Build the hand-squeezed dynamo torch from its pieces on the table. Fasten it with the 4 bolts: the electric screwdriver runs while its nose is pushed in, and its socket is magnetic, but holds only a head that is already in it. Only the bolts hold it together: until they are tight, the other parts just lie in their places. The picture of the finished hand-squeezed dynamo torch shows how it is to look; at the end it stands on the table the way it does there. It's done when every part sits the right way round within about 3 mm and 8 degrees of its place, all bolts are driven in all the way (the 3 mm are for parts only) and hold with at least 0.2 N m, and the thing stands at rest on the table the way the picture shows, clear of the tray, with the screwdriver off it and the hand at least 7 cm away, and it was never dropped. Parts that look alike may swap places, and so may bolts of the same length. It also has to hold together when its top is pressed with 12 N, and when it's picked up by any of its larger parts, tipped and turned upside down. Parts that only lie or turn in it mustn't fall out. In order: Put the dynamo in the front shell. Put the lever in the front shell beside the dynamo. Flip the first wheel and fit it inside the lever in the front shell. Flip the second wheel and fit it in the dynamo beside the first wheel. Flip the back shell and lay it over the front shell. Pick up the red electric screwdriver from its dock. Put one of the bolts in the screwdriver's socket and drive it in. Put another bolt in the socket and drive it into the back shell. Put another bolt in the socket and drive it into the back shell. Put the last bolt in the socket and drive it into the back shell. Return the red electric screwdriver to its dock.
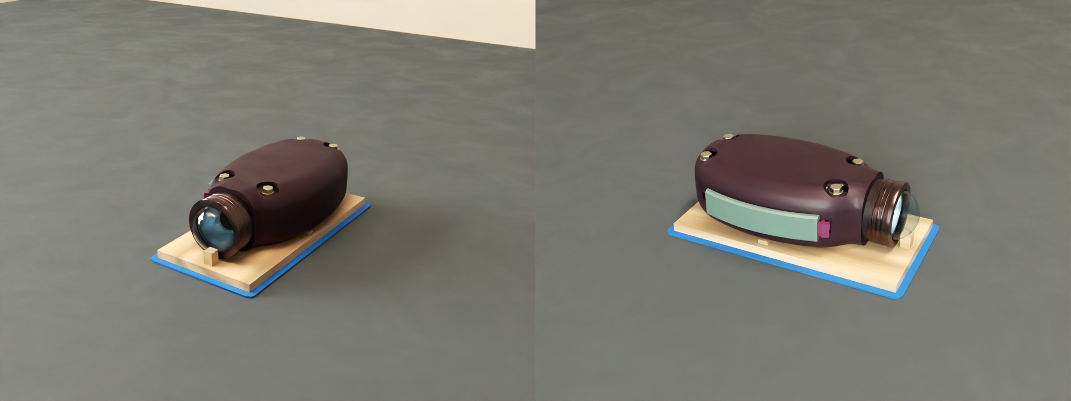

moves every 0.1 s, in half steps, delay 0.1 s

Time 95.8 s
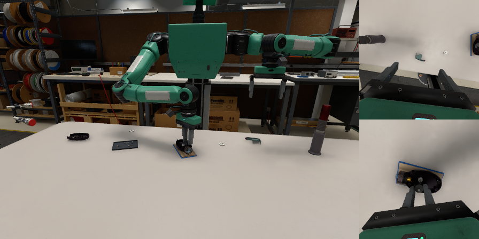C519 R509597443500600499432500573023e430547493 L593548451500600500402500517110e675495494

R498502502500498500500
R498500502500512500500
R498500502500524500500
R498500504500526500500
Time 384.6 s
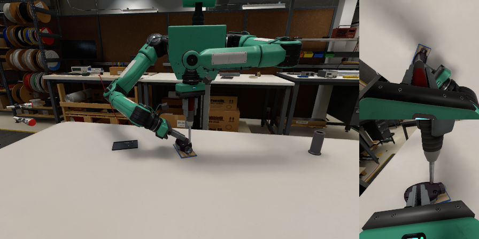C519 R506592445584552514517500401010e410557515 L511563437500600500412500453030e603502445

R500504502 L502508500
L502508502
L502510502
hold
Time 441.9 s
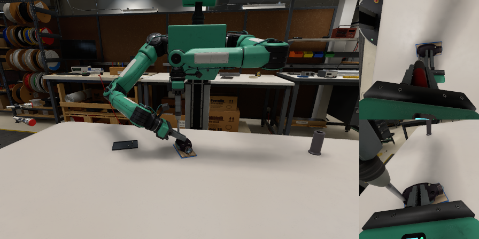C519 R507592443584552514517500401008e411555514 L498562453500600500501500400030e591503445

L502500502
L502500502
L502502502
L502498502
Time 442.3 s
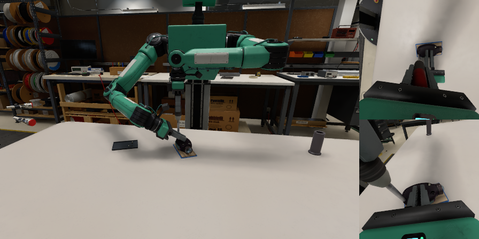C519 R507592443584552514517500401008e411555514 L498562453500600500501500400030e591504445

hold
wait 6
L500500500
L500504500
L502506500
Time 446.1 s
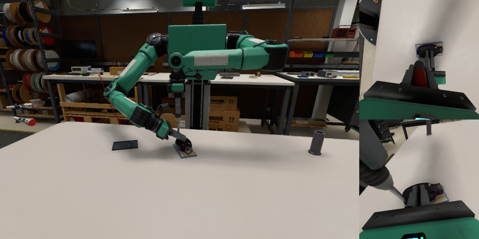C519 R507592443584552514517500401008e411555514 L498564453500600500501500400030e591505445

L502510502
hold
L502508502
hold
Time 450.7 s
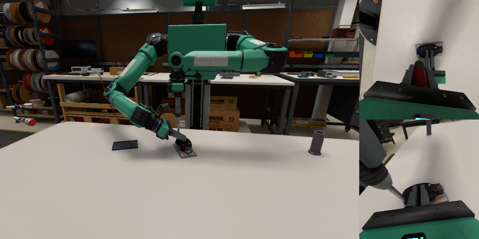C519 R507592443584552514517500401008e411555514 L498563453501600500501500400030e591507445

L500410502
L500400500
R500492504 L502398498
R498474502 L506400498
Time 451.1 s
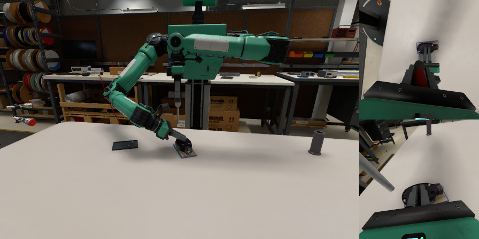C519 R507592443584552514517500401008e411555514 L498544453500600500501500400030e590499444

R488450499504504506500 L508404499
R470436498511508513500 L510416501e504444500
R444436502520518529500e451444489 L512428501e508434503
R423448511531530542500 L514440501
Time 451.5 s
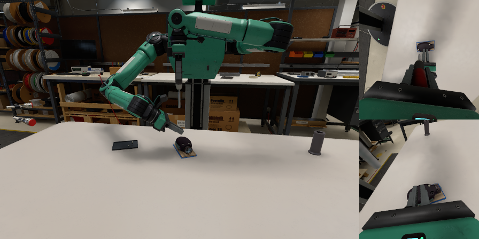C519 R502581443581558514512506401008e407550513 L499525452500600500501500400030e590487444

R407474526537540548500 L514458501
R400490532535544548500 L514466501
R400510540531546548500 L512484503
R402516542527548548500
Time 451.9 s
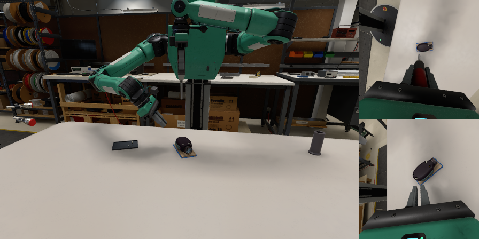C519 R482577448560579510477529407008e393536515 L502517452500600500501500400030e593479444

R403516544523552549500 L504498502
R403514548519554547500
R407514548515556545500
R407516548511556543500
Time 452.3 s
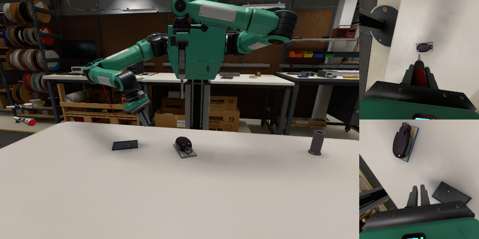C519 R460581457533594505434527430008e383527524 L502517452500600500501500400030e593479444

R416524541507552540500
R428532533502546536500
R449538521500536528500
R469540512499526520500
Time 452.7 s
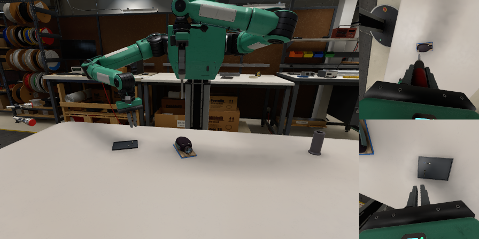C519 R443587465507600502409507460008e378523532 L502517452500600500501500400030e593479444

R486536507499516512500
R498528504498508506500
R502514504
hold
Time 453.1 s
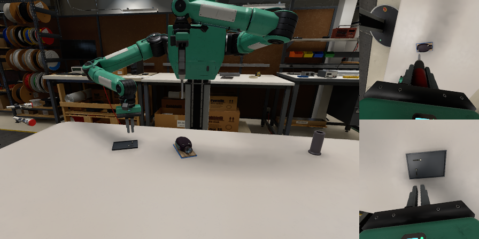C519 R440594466500600501405500470008e378525534 L502517452500600500501500400030e594479444

hold
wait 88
R504502496500502500500
R507506488500506500500
R511512479500512500500
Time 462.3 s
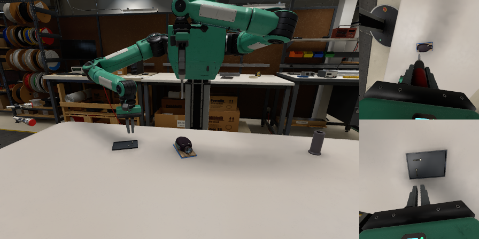C519 R440594466500600500405500470008e378526533 L502517452500600500501500400030e593479444

R512518473500516502500
R510520475500516502500
R511520479500512500500
R507518488498508500500
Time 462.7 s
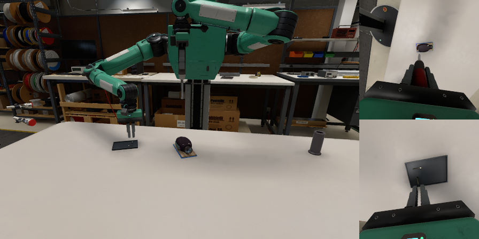C519 R442598461500600501402500480008e382529529 L502517452500600500501500400030e593479444

R506516494
R502510500
R502502500500500500500
hold
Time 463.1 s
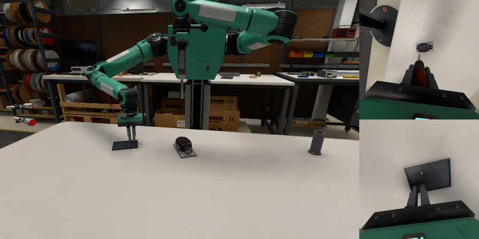C519 R443602459500600500401500483008e383531528 L502517452500600500501500400030e593479444

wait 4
R502498502
R502500504
hold
R502500502
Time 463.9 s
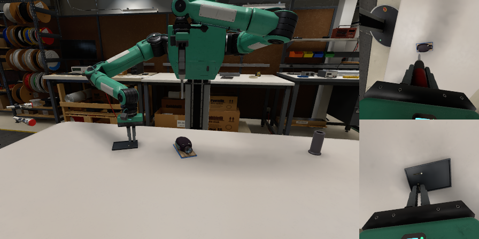C519 R443602459500600500401500483008e383531528 L502517452500600500501500400030e593479444

R502500502
R502502502
hold
R502500502
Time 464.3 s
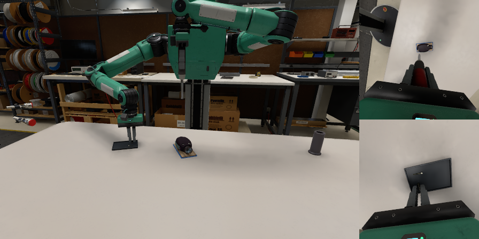C519 R443603459500600500401500483008e383532528 L502517452500600500501500400030e593479444

hold
R502500502
hold
R502500502
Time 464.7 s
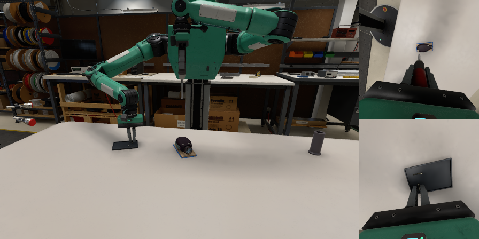C519 R443603459500600500401500483008e383532528 L502517452500600500501500400030e593479444

R504502502
R504502502
R502502502
R502502500
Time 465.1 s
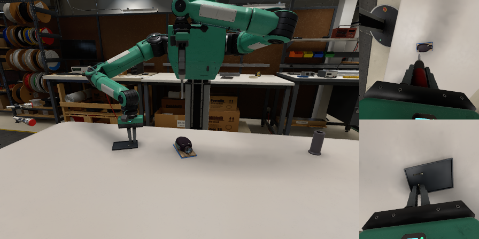C519 R444604459500600500401500483008e384532528 L502517452500600500501500400030e593479444

R502498502
hold
hold
hold
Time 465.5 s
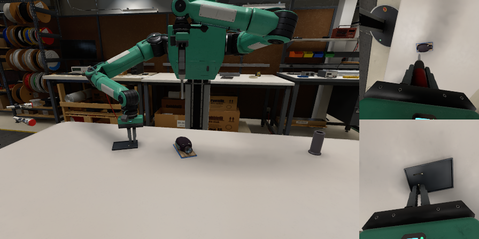C519 R444604459500600501401500483008e384532528 L502517452500600500501500400030e593479444

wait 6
R502498500
hold
R500498500498500500492
hold
hold
hold
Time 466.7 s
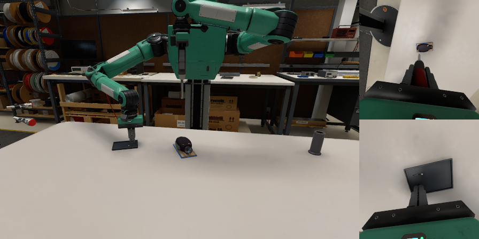C519 R443604459500600500401500483001e384532528 L502517452500600500501500400030e593479444

hold
hold
hold
hold
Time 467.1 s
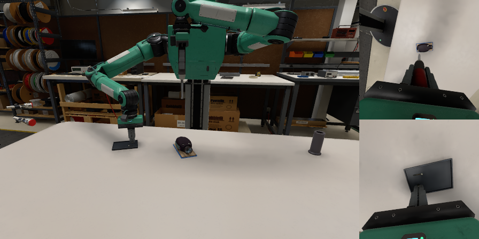C519 R443604459500600500401500483001e383532528 L502517452500600500501500400030e593479444

hold
hold
hold
hold
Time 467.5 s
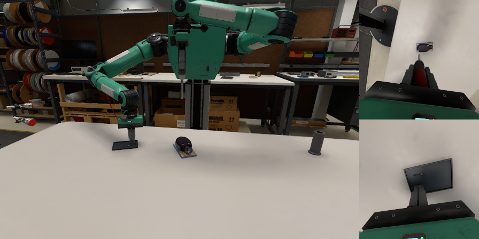C519 R443604459500600500401500483002e383532528 L502517452500600500501500400030e593479444

hold
R502496502
R502484502
R504466502500498498500
R510448499497490488500
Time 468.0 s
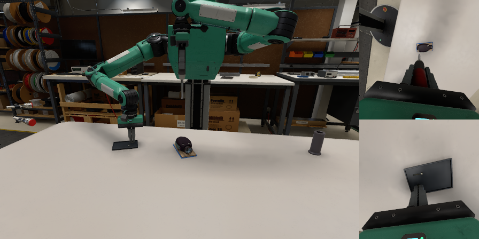C519 R443603459500600500401500483002e383532528 L502517452500600500501500400030e593479444

R516436499494478474500
R528430498487466461500
R538432500483458451500
R552436499477456447500
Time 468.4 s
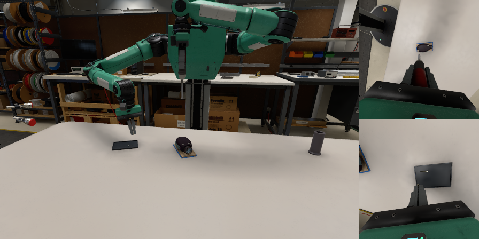C519 R447591458517599496406515469002e379527532 L502517452500600500501500400030e593479444

R562440496473458448500
R572444495469460450500
R578450495465462450500
R582454497461464448500
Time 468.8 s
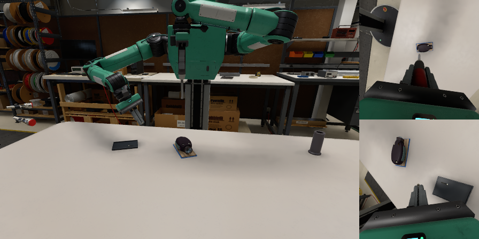C519 R459578457553584490431536437002e376526539 L502517452500600500501500400030e594479444

R580456497457468451500
R580456495453472451500
R578456495453476451500
R578458493451480453500
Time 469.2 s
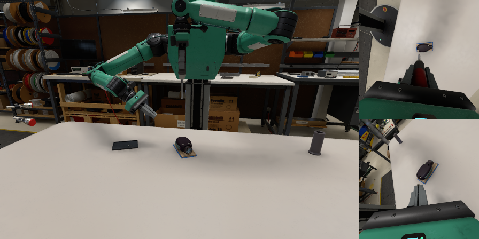C519 R475569456582555485463532413002e379534542 L502517452500600500501500400030e594479444

R574462491451484455500
R569468490455490461500
R565472490464494470500
R562478492477498481500
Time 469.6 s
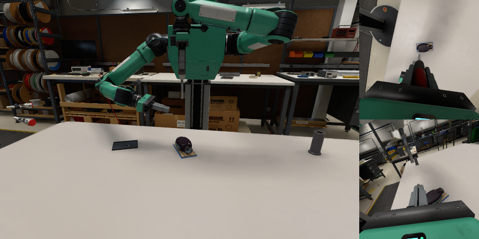C519 R490561454596521483481508402002e390551544 L502517452500600500501500400030e594479444

R554486495
R542492497498500498500
R532494498
R518496499
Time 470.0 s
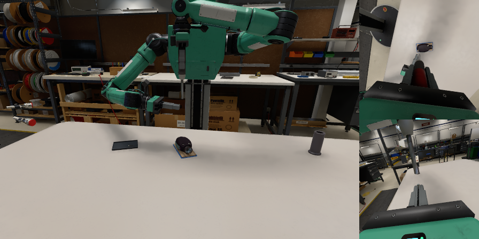C519 R501558452598510482482500402002e398558541 L503517452500600500501500400030e593479444

R508496501
hold
R502498502
hold
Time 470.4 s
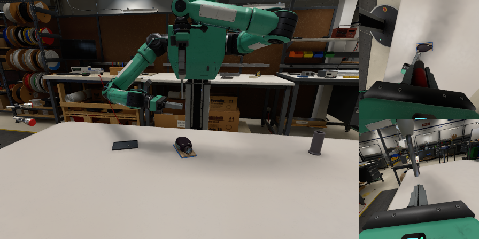C519 R503558452598510482482500402002e398558539 L502517452500600500501500400030e593479444

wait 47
L502498502
L502502504
L502506504
L502510504
L500510504
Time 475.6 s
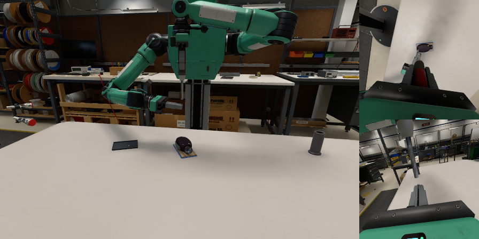C519 R503558452598510482482500402002e399559539 L502518452500600500501500400030e593480444

L500508504
L500508502
L502508502
L502508502
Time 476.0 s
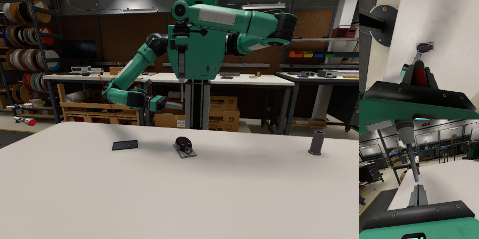C519 R503558452598510482482500402002e399559539 L502521452500600500501500400030e593481444

L502504502
L502502502
hold
L504498502
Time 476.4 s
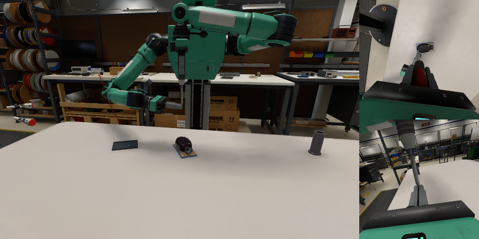C519 R503558452598510482482500402002e399559539 L502522452500600500501500400030e593482444

L504498502
hold
L502500502
L502500502
L502496502
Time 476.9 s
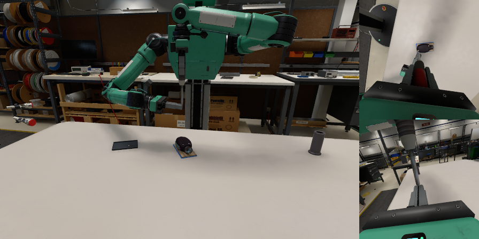C519 R503558452598510482482500402002e399559539 L502523452500600500501500400030e594482444

hold
hold
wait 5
L502498502500496500500
L502498502500480500500
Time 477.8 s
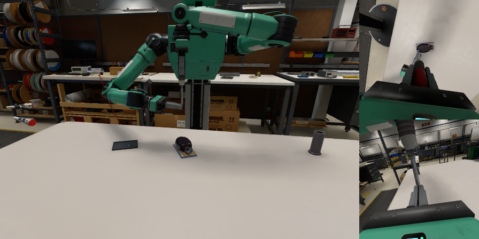C519 R503558452598510482482500402002e399558539 L502523452500600500501500400030e594482444

L504500502500466500500
L504500502500462500500
L504498502500460500500
L504498504500460498500
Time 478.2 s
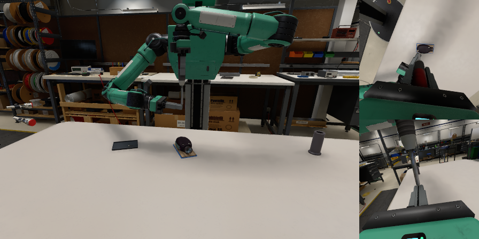C519 R503558452598511482482500402002e399558539 L502523452500600500522500402030e594482444

L502498504500460498500
L502500504500460500500
L502498504500460500500
L502498502502462500500
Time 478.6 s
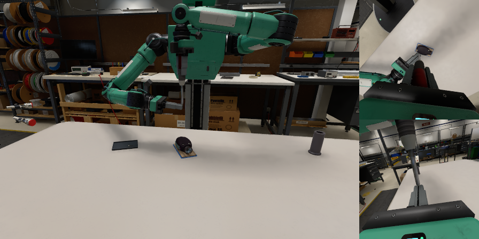C519 R503558452598511482482500402002e399558539 L502523452500600500549500413030e594481444

L502498502502462500500
L502498502502462500500
L502498502500460500500
L502498502500460500500
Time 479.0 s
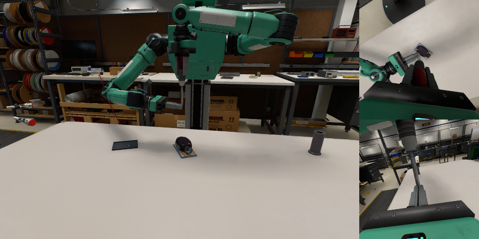C519 R503558452598510482482500402001e399559539 L502523452500600500570500428030e594480444

L502498502500460500500
L504498502502462500500
L504498502502462500500
L504498502500460500500
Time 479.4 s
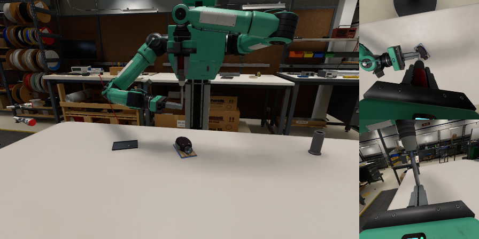C519 R503558452598510482482500402001e399558539 L503523452500600500589500455030e594480444

L502498504500460500500
L502500504500462500500
L502500504500470500500
L502498504502492500500
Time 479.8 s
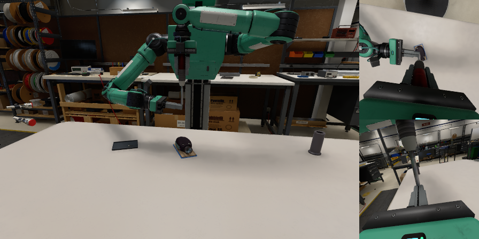C519 R503558452598510482482500402002e398558539 L503523452500600500598500479030e595479444

L502498502502514500500
L502498502500524500500
L502500504500524500500
L502498504500516500500
